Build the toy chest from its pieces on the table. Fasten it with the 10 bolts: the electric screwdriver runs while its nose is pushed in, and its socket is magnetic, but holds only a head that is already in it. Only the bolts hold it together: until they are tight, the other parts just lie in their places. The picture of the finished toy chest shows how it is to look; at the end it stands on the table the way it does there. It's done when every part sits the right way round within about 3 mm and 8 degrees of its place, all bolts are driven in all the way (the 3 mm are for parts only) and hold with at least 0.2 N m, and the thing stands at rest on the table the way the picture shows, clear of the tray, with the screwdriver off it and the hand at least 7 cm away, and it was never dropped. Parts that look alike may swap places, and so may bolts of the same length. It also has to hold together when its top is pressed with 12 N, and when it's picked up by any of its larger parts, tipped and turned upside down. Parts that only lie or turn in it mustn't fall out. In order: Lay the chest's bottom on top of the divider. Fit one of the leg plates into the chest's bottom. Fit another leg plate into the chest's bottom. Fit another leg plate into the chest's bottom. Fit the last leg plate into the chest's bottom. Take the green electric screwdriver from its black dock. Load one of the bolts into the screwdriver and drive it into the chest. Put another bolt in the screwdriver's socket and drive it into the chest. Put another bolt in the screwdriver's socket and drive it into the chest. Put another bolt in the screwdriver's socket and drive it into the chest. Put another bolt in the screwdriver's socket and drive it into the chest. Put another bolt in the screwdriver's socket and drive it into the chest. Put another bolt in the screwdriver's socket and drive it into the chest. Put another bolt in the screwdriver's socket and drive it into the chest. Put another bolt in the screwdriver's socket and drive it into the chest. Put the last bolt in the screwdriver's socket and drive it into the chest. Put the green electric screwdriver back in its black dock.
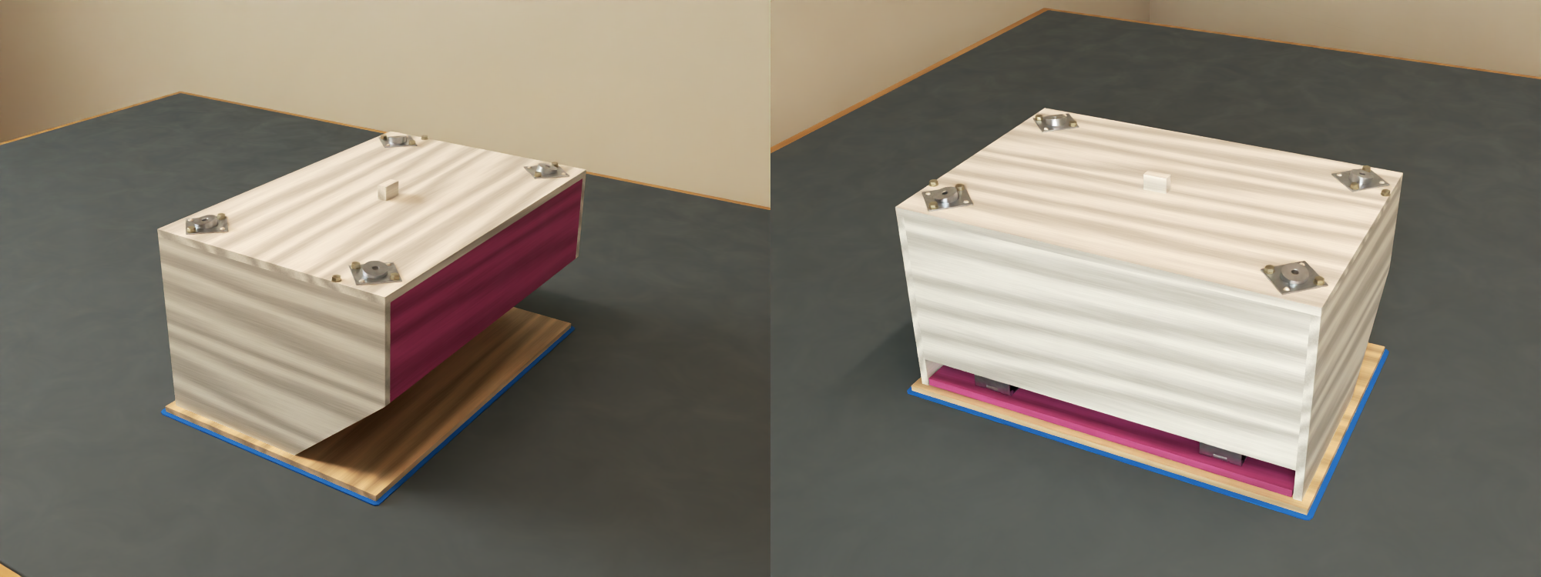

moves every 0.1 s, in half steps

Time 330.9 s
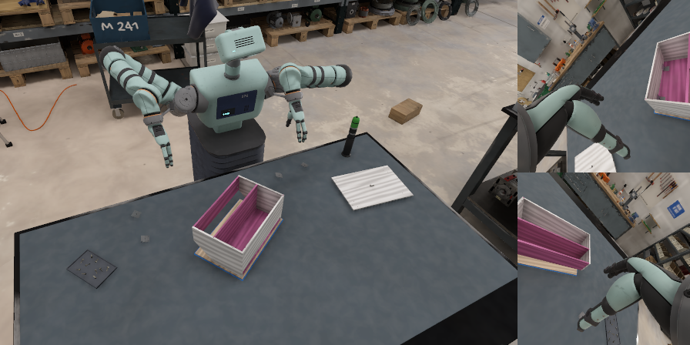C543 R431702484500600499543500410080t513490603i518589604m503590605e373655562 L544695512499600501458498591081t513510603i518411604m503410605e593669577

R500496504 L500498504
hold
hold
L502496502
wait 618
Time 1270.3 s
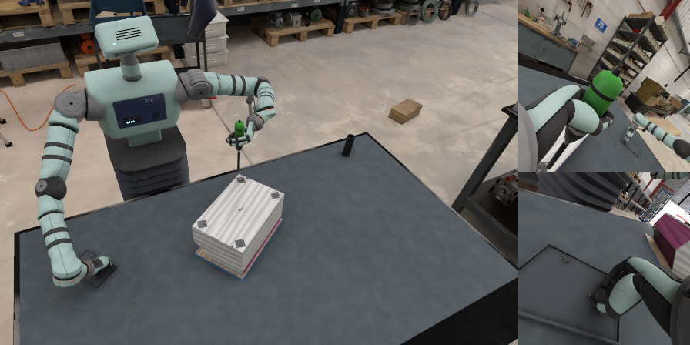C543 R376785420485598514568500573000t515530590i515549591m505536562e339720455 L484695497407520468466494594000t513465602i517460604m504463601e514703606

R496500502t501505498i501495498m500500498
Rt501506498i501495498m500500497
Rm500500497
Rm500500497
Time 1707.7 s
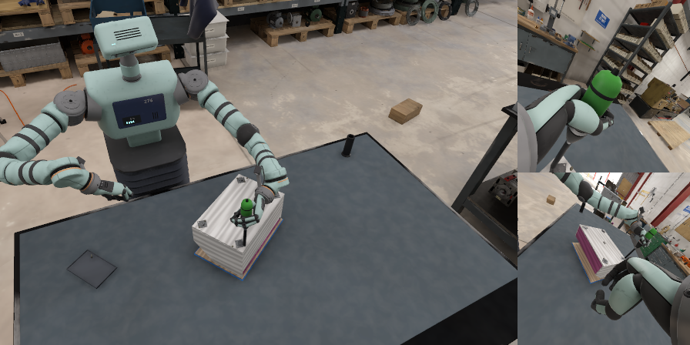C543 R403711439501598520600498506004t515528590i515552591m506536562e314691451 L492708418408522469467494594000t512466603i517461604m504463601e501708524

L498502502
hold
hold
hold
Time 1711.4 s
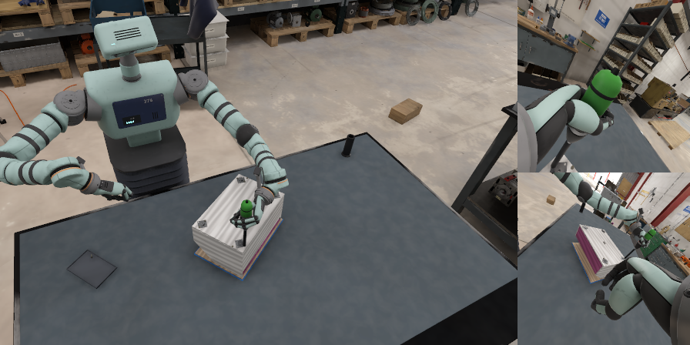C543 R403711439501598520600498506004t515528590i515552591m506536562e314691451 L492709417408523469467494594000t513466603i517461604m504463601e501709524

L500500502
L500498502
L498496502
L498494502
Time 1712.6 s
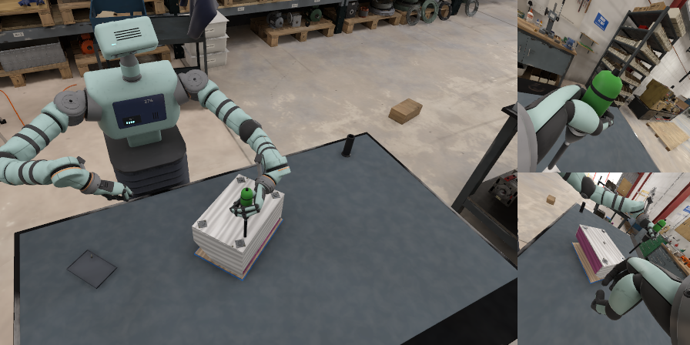C543 R403711439501598520600498506004t515528590i515552591m506536562e313691451 L492696418408522469467494594000t512466603i517461604m504463601e503703524

L498486502
hold
hold
L498496504
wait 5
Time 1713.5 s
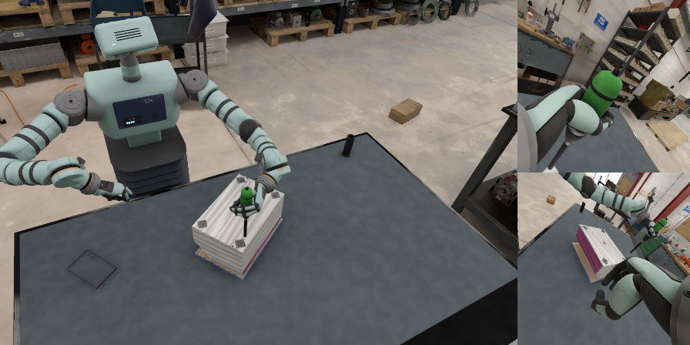C543 R403711439501598520600498506004t515528590i515552591m506536562e313691451 L492695417407522469467494594000t512466603i517461604m504463601e503703524

hold
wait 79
Re508512498
hold
hold
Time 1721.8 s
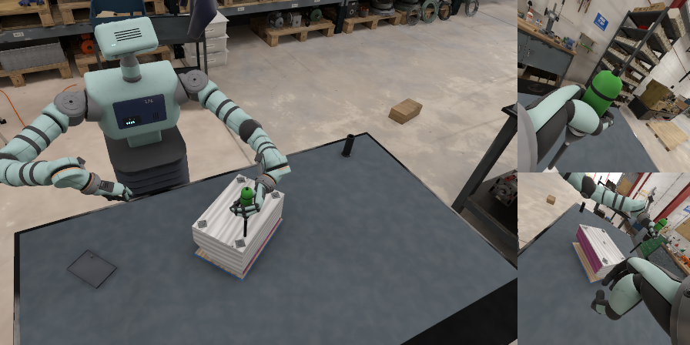C543 R403711439501598520600498506004t515528590i515552591m506536562e314692451 L492695417407522469467494594000t512466603i517461604m504463601e504703524

hold
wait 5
R498500504500498500500
R492506502
R484514498500496498500
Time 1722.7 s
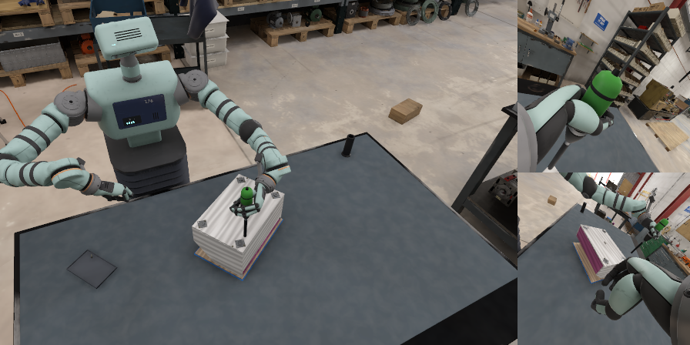C543 R403712439501598521600498506004t515528590i515552591m506536562e313692451 L492695417407522469467494594000t512466603i517461604m504463601e504703524

R472528497500494496500
R460542493500492496500
R450554487500490494500t500502499i500498499
R442566485502488494500t500505498i501495498m500500498
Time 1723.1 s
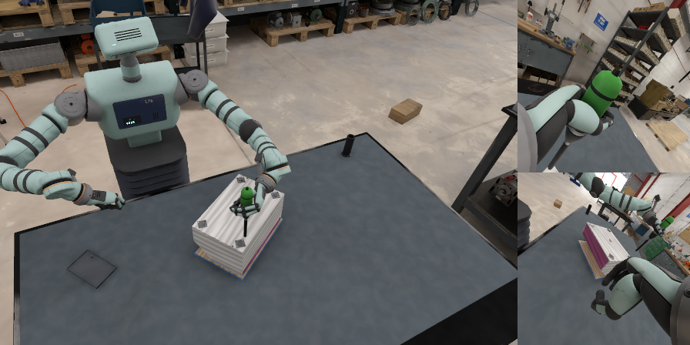C543 R395722437503598521599494513003t515528590i515552591m506536562e307698455 L492695417407522469467494594000t512466603i517461604m504463601e504703524

R438572487502486494500t500508497i501493497m500500497
R438574487500486494500t500505498i501495498
R440574485500486494500t501505499i501496499m500500497
R442574485502486494500t500495503i499504503m500500499
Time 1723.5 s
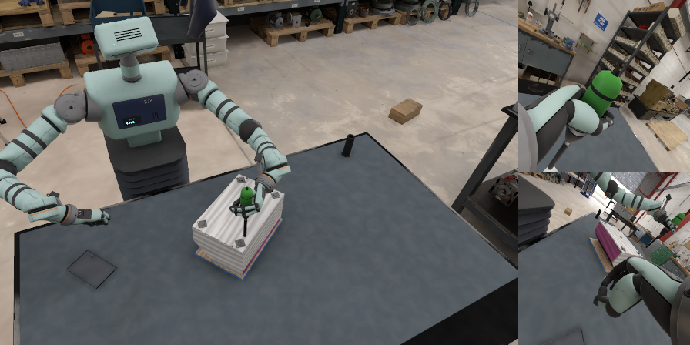C543 R381739433506597522597488523000t515534587i516546589m506536559e300707461 L492695417407522469467494594000t512466603i517461603m504463601e504703524

R446576487502488496500t500495503i499504503m500500504
R452578489500490498500
R456580493500490498500
R462582495500492498500
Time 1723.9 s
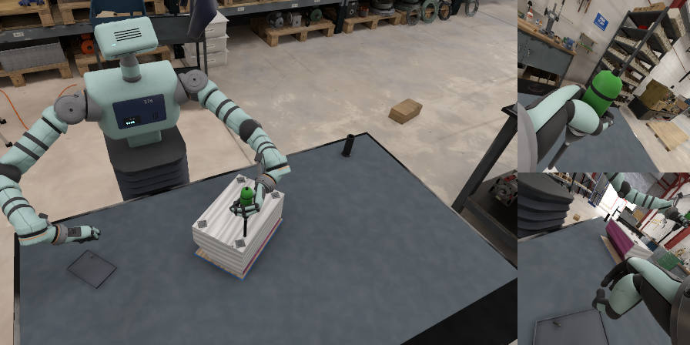C543 R370757431508597525594485531000t515530590i515549592m506536562e299715466 L492695417408522469467494594000t512466603i517461604m504463601e504703524

R468582493500494498500
R472576493
R476564495500496500500
R482548496
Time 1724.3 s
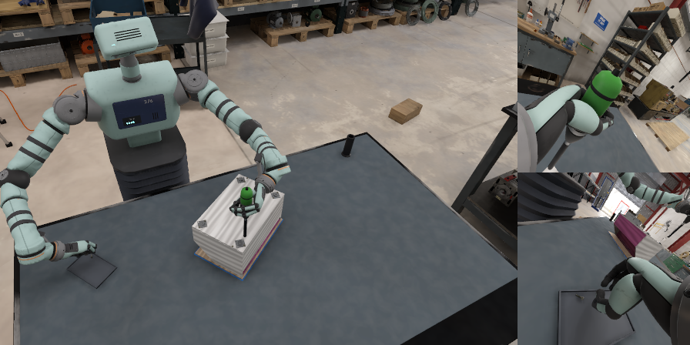C543 R363774429508596526592483535001t515529590i515550592m506536562e303722467 L492695417408522469467494594000t512466603i517461604m504463601e504703524

R490532498498498500500
R494518500
hold
hold
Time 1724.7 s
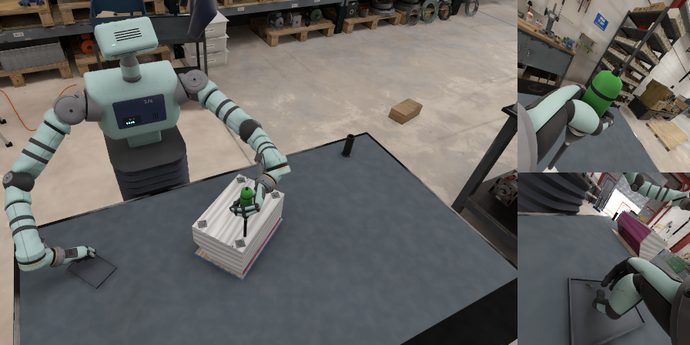C543 R362779428508596526592483536001t515529590i515550592m506536562e305725468 L492695417408522469467494594000t512466603i517461604m504463601e504703524

hold
hold
hold
hold
hold
hold
hold
Lt507480491
hold
hold
hold
hold
Lt506481492
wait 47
R498498504
R498500510
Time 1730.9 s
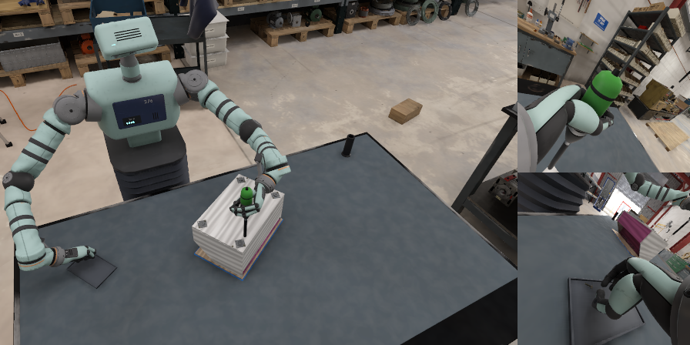C543 R362780428508596526592483535001t515529590i515550592m506536562e304725468 L492695417407522469467494594000t512466603i517461604m504463601e503703524

R498504518
R501512524
R501518526
R500516520
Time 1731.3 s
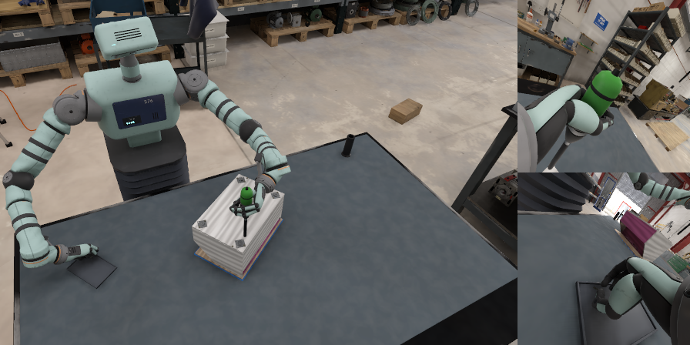C543 R362783433508596525592483536001t515529590i515550592m506536562e302726471 L492695417407522469467494594000t512466603i517461604m504463601e503703524

R498514512
R498510504500498500500
R498506502
Rt499499501
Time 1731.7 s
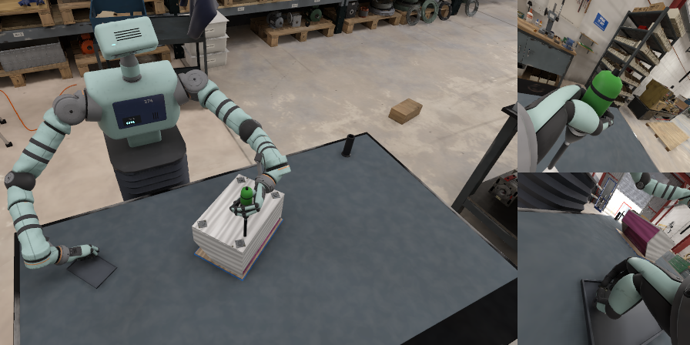C543 R361785433508596526592483536000t515531589i515550592m506536562e303728471 L492695418407522469467494594000t512466603i517461604m504463601e503703524

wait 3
Rt498498502
Rt499499502i500499500
R502502502t499501500i500497499m500500499
Rt500504499i501495498m500500497
